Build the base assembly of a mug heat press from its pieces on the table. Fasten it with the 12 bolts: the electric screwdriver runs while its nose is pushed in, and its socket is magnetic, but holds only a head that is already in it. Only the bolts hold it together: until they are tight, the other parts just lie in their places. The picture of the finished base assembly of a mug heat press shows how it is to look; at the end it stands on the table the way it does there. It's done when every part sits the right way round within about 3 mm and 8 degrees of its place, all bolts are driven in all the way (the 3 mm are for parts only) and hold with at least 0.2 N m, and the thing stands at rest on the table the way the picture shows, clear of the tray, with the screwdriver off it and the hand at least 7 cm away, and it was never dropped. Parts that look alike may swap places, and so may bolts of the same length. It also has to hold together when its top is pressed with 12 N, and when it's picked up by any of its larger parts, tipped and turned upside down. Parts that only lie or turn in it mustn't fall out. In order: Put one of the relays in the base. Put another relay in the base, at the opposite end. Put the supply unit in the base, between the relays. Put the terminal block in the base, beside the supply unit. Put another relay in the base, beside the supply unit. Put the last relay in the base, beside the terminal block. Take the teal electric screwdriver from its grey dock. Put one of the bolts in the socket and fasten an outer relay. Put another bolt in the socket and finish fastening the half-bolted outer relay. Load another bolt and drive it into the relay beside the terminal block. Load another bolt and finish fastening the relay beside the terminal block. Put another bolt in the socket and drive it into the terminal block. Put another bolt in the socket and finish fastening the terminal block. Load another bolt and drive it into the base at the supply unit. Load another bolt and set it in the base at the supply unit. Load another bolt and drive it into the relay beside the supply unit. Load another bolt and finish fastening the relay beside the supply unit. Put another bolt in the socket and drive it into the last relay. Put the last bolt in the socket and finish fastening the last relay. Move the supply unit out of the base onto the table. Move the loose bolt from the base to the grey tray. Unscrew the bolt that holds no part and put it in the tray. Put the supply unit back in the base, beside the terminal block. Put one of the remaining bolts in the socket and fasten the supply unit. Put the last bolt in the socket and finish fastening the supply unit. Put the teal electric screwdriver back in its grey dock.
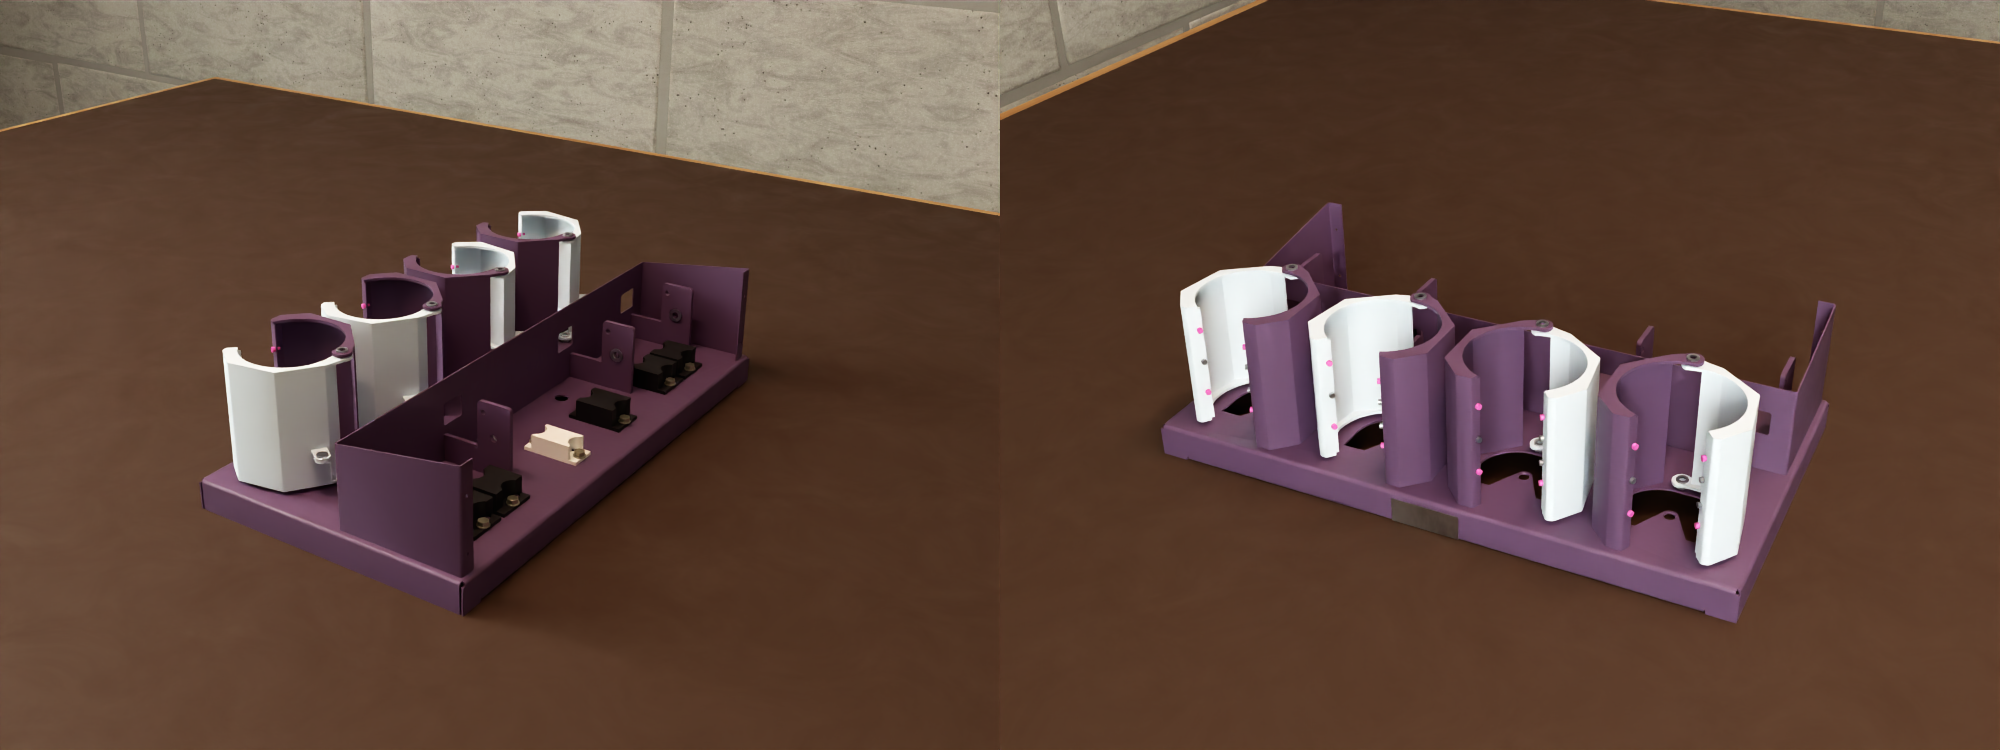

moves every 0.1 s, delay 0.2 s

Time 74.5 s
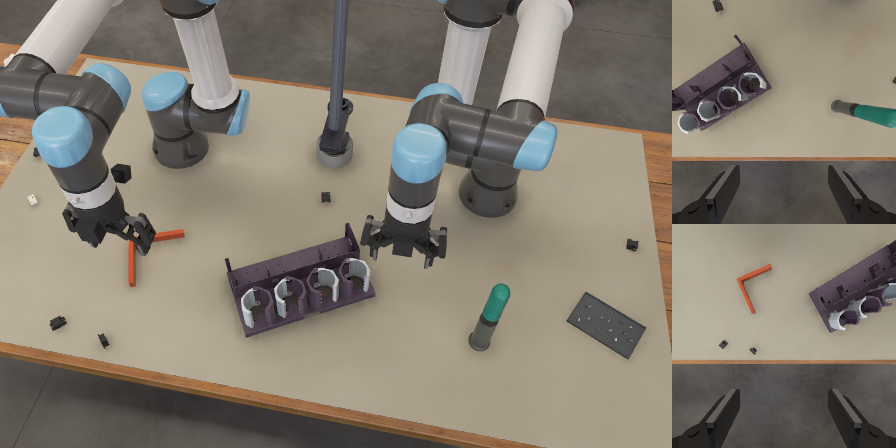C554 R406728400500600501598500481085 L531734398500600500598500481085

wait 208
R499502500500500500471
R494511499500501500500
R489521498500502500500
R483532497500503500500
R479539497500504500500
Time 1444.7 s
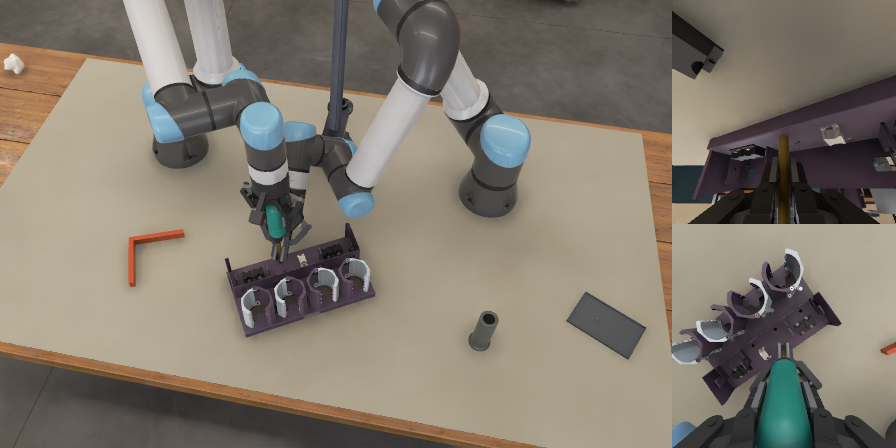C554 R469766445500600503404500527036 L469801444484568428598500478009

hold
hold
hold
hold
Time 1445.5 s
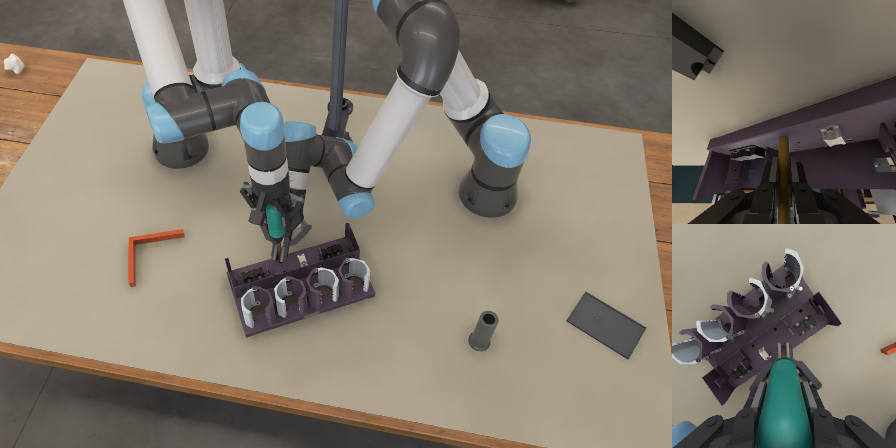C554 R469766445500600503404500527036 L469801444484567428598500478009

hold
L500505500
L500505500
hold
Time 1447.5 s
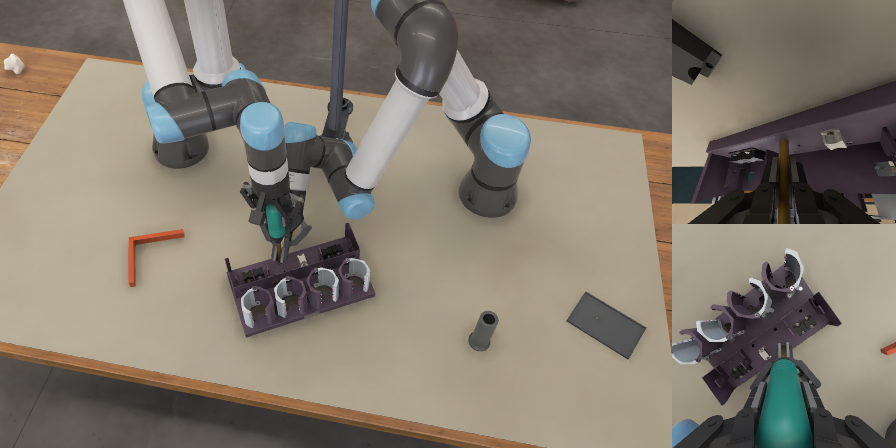C554 R469766445500600503404500527036 L469802444484567428598500478009

hold
hold
hold
hold
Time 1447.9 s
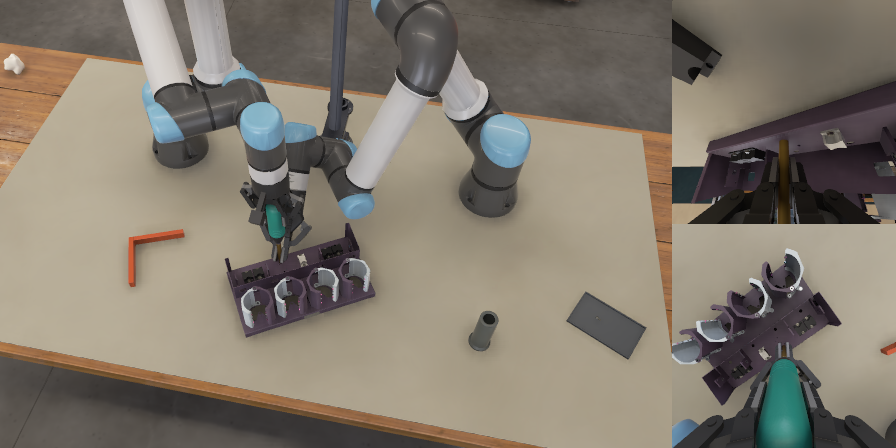C554 R469766445500600503404500527036 L469802444484567428598500478009

hold
hold
hold
hold
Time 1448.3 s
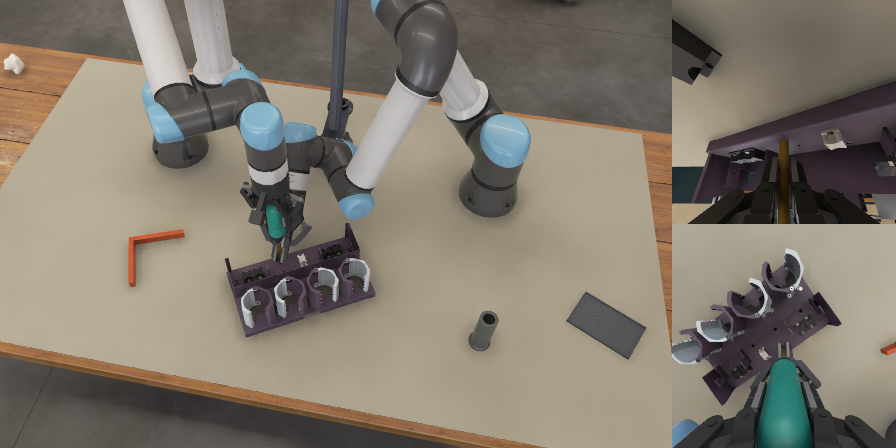C554 R469766445500600503404500527036 L469802444484567428598500478009

hold
hold
hold
hold
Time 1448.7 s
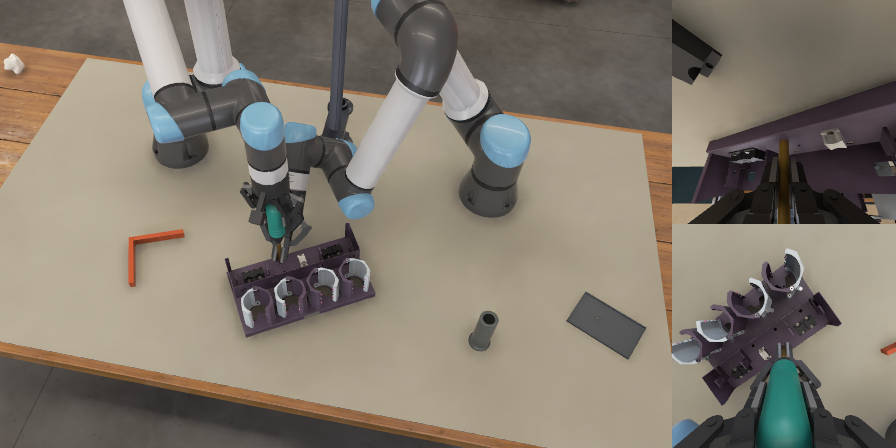C554 R469766445500600503404500527036 L469802444484567428598500478009

hold
hold
hold
L500503500
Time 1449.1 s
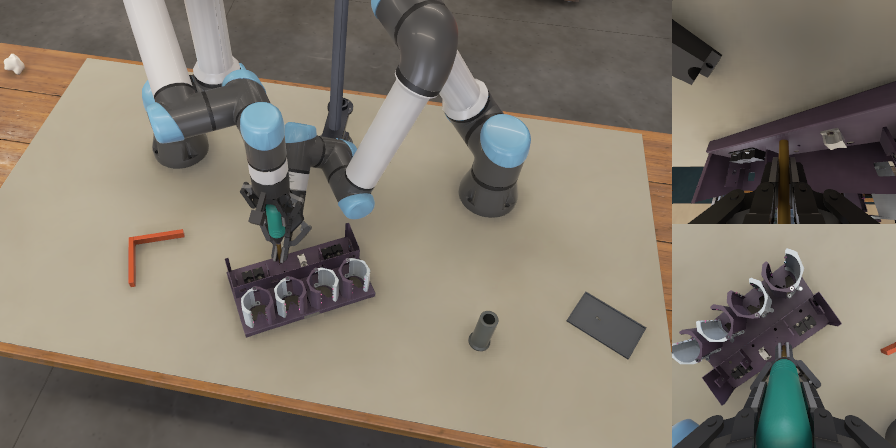C554 R469766445500600503404500527036 L469802444484567428598500478009

R500499500 L500501500501500500514
L500501500501500500508
hold
hold
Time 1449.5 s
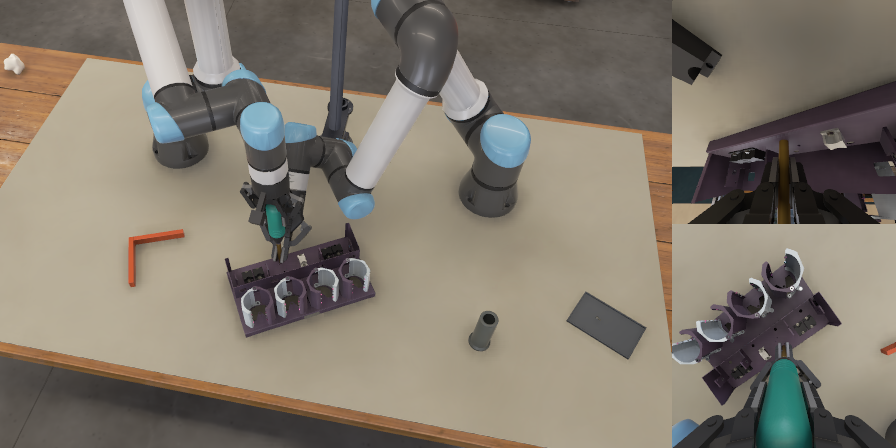C554 R469766445500600503404500527036 L469802444484568428598500478012

hold
hold
hold
L501496504
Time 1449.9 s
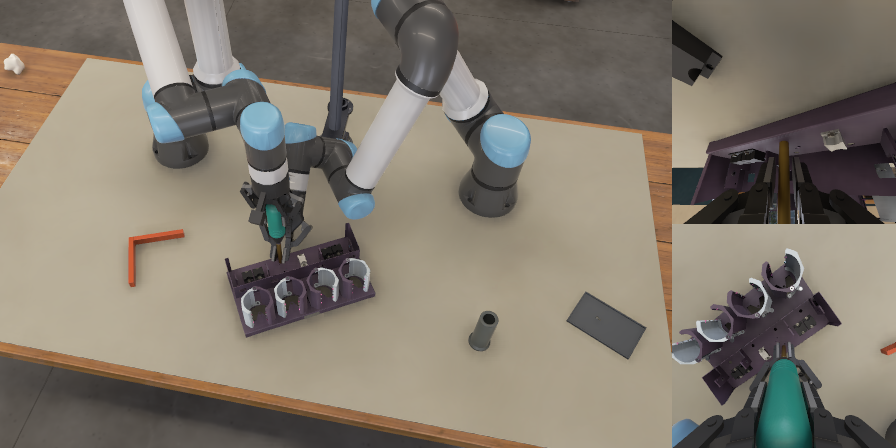C554 R469766445500600503404500527036 L469802444484568429598500478018

L502492508
L502488511
L503487513
L503488514
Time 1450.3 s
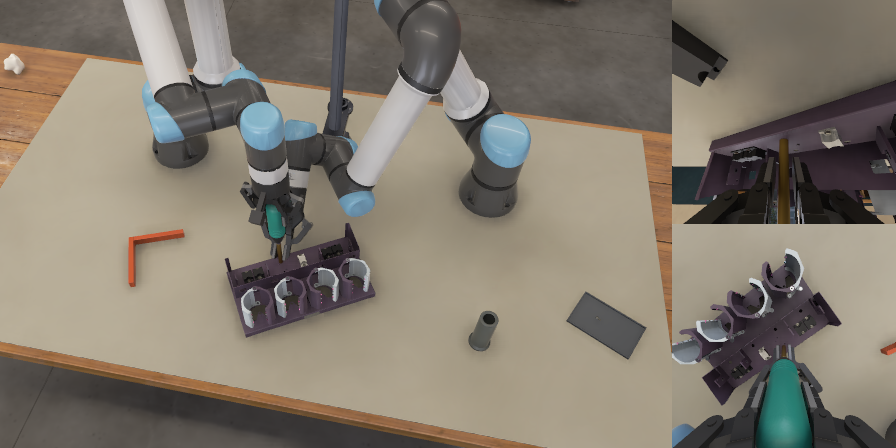C554 R469766445500600503404500527036 L469800446484568429598500478018

L503488513
L503490511
L502492509
L501495505
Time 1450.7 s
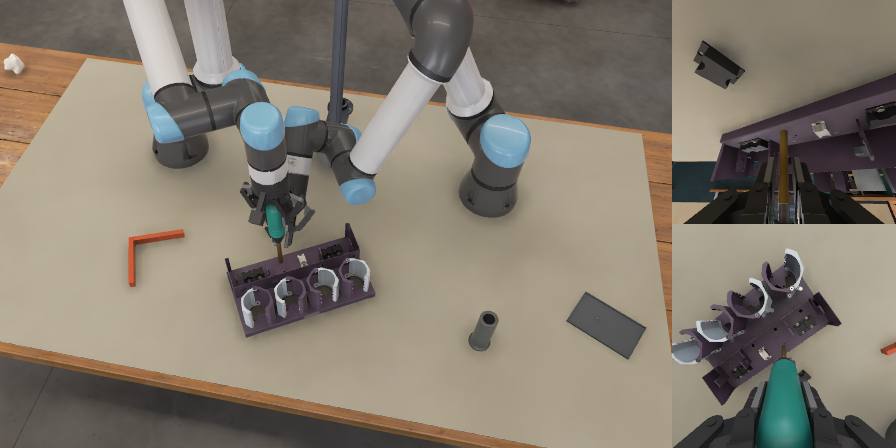C554 R469766445500600503404500527036 L470795451484568428598500478018

hold
hold
hold
hold
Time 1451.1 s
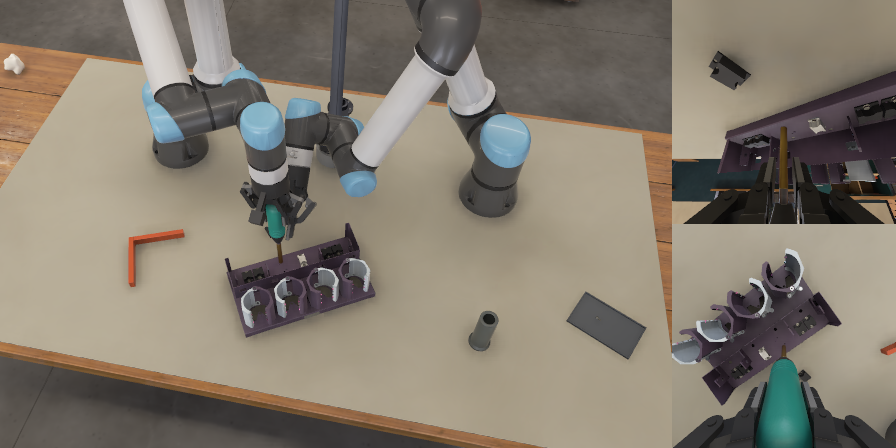C554 R469766445500600503404500527036 L471793454484568429598500478018

hold
hold
hold
hold
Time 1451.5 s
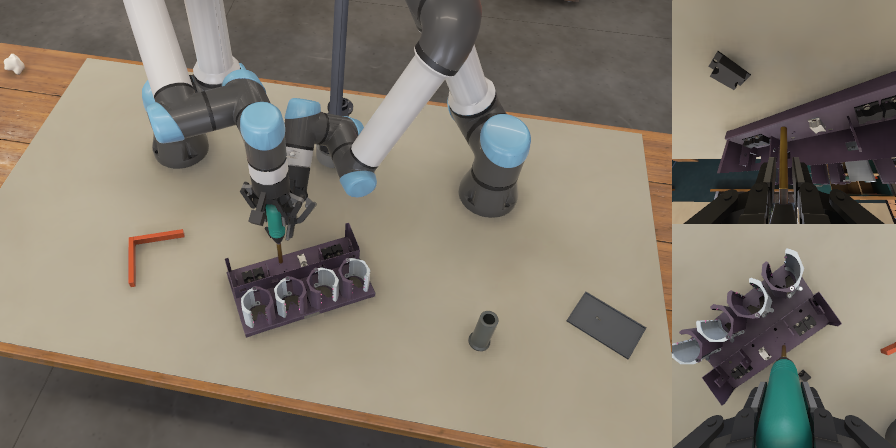C554 R469766445500600503404500527036 L471793454484568429598500478018

hold
hold
hold
hold
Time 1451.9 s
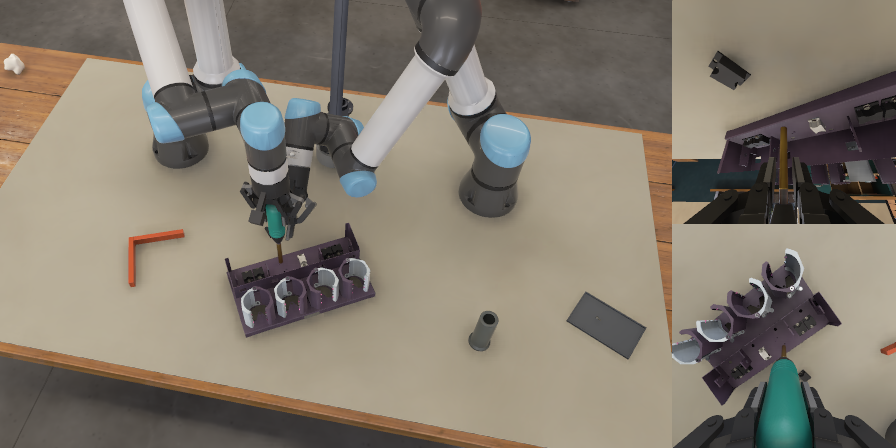C554 R469766445500600503404500527036 L471793454484568429598500478018

hold
hold
hold
hold
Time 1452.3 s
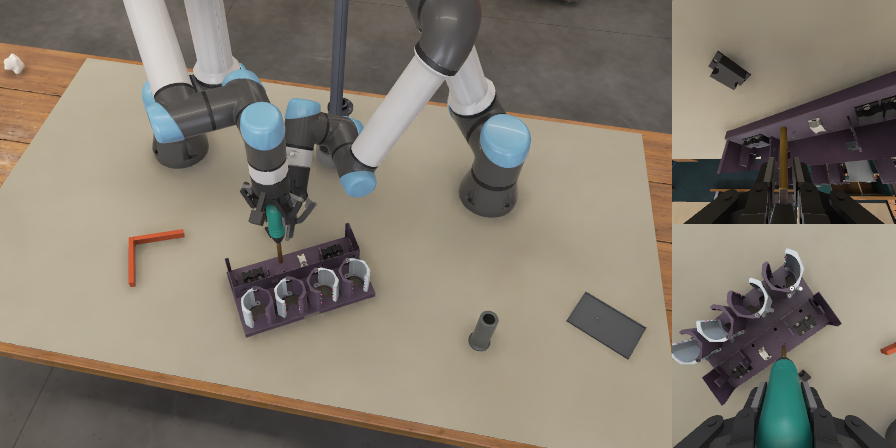C554 R469766445500600503404500527036 L471793454484568429598500478018

hold
hold
hold
hold
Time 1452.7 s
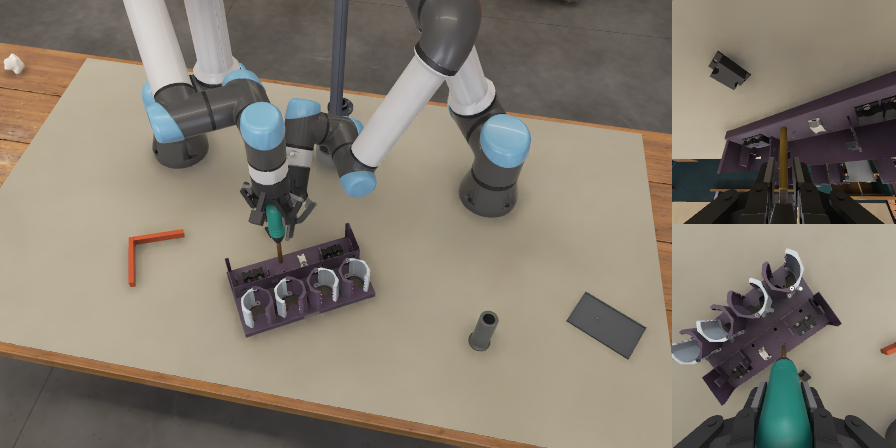C554 R469766445500600503404500527036 L471793454484568429598500478018

hold
hold
hold
hold
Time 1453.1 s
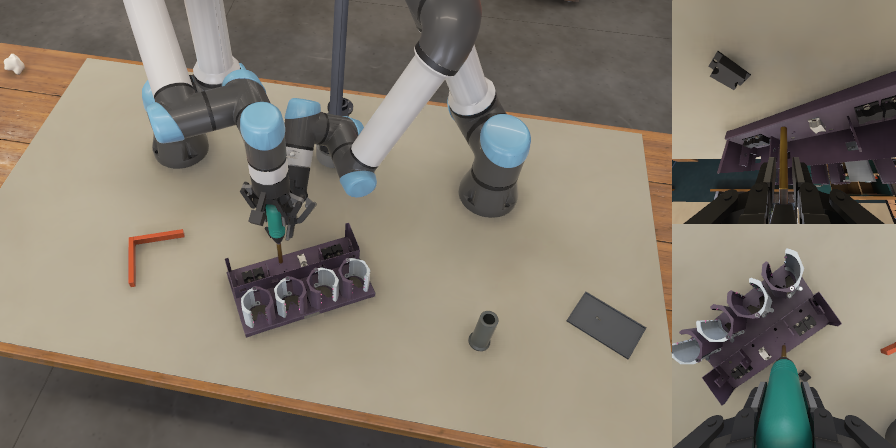C554 R469766445500600503404500527036 L471793454484568429598500478018

hold
hold
hold
hold
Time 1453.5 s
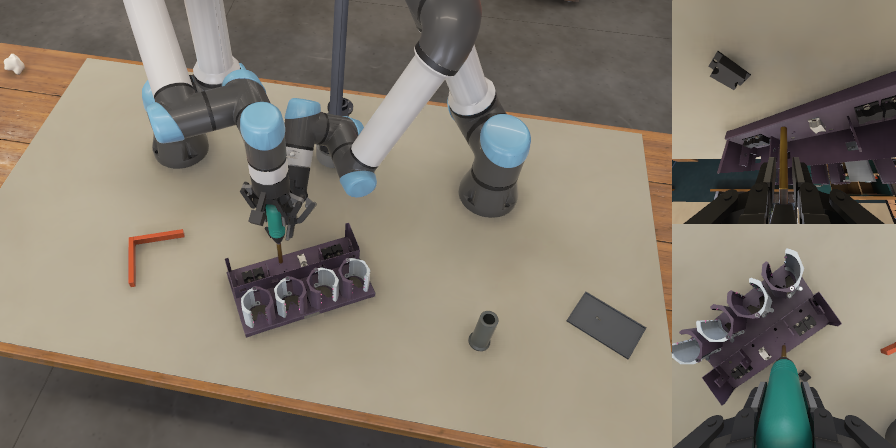C554 R469766445500600503404500527036 L471793454484568429598500478018

hold
hold
hold
hold
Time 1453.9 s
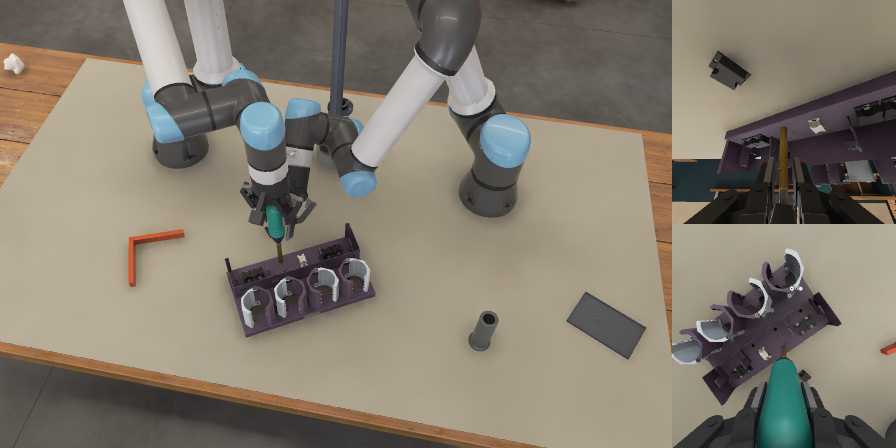C554 R469766445500600503404500527036 L471793454484568429598500478018

hold
hold
hold
hold
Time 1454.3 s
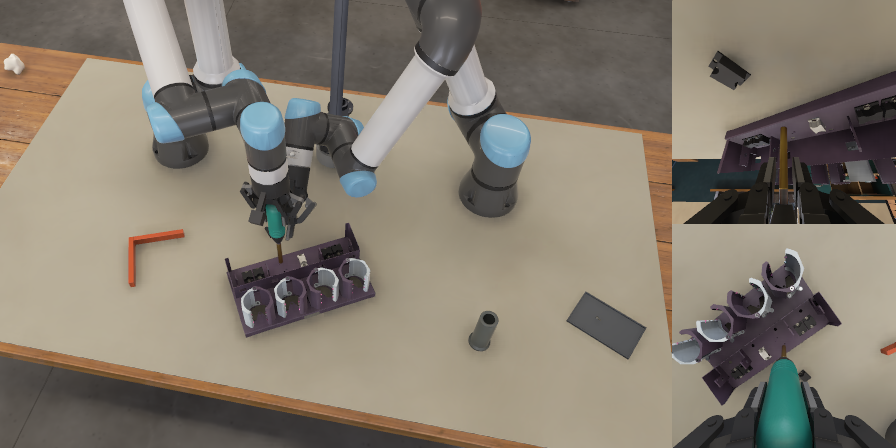C554 R469766445500600503404500527036 L471793454484568429598500478018

hold
hold
hold
R500498500
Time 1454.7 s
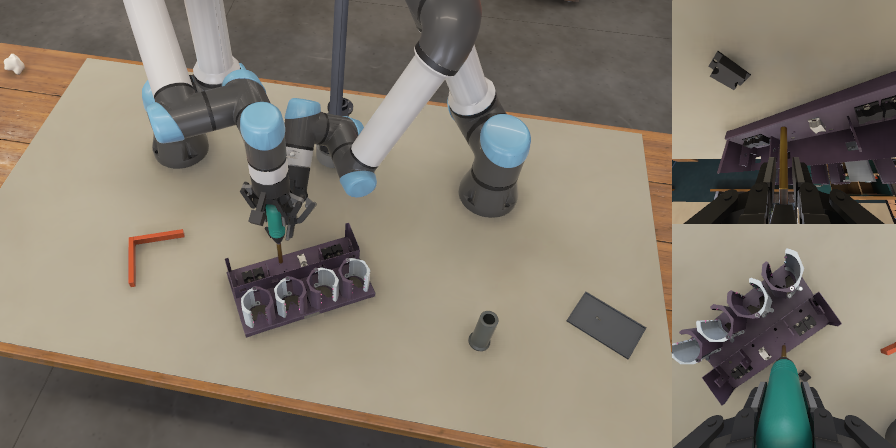C554 R469766445500600503404500527036 L471793454484568429598500478018

R500494500
R500489500
R500484500
R500479500
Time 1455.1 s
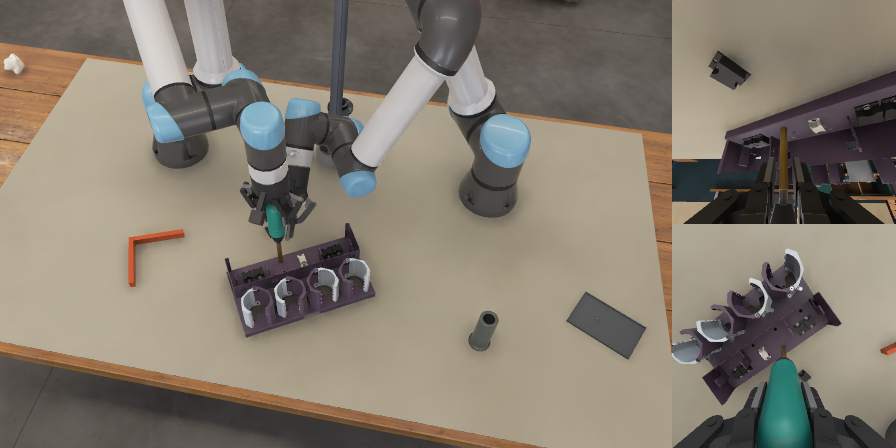C554 R469765445500600503404500527036 L471793454484568429598500478018

R500466500
R498456500500501500500
R492451499500505500500
R482455497501511500500 L499499499503501499482
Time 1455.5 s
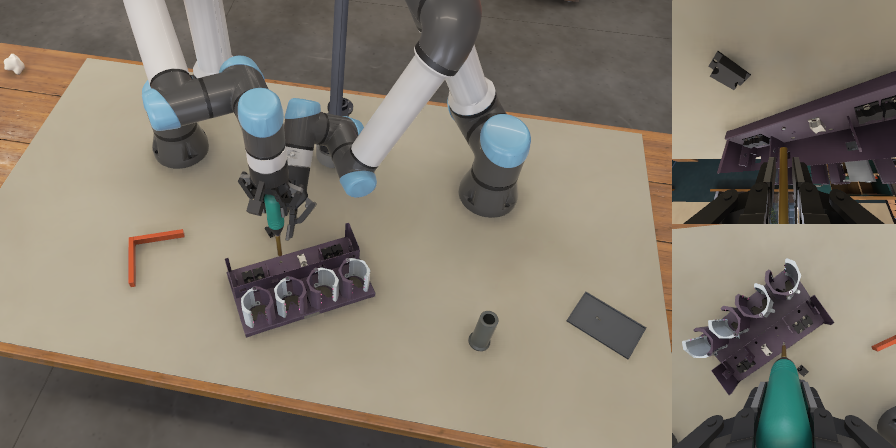C554 R469755445501600502404500527036 L471793454484568429598500478018

R466471495501521500500 L499495496511504494500
R453486493500530501500 L498491492520507490500
R448494492500533501500 L498485490531511486500
R447495492500533501500 L499483489538514484500
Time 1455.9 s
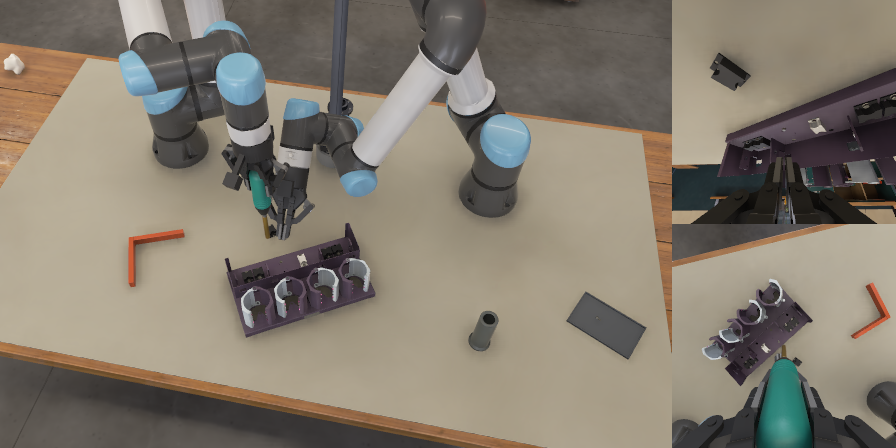C554 R461738444501600502410500544036 L471792453485573434597498476000

R446496492500534501500 L500484489539514487500
R447495492500534501500 L500494491534512490500
R447495493500534501500 L499509494523508494500
R448495493500533501500 L499522497512504497500
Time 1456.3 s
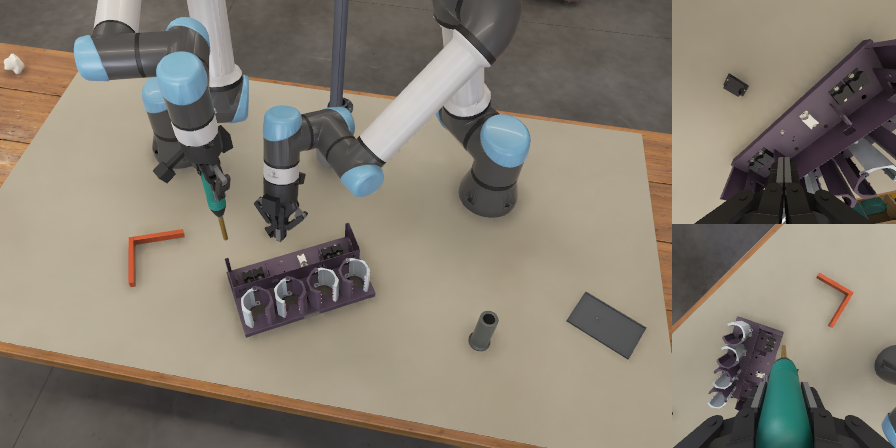C554 R438736441502600501442500582036 L470786448495597478590495456000

R448496492500533501500 L500523498505502499500
R451496493500531500500 L500516499
R457497494500528500500
R465497494501522501500 L500502500
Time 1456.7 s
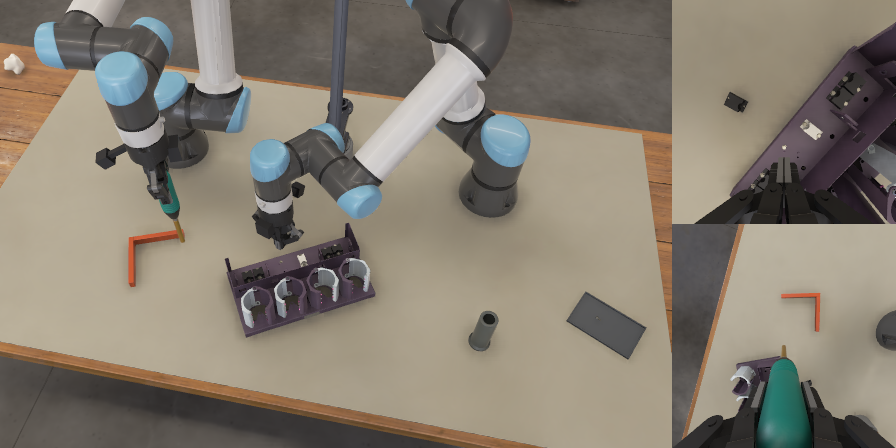C554 R415734438502600501489500599036 L470793446500600500586500448000

R475498496501515501500
R485498498500510501500
R493498499
hold
